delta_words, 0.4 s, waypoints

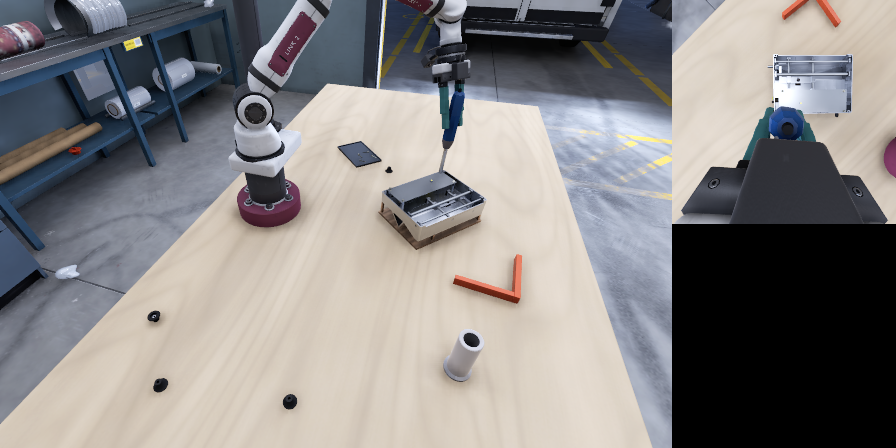R 291 368 800, 14 93 -34, -92 0 -39, 29. Camera 591, 0 66 75, 100 0 0

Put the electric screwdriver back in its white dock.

R down 3 tipaway 0 close 29
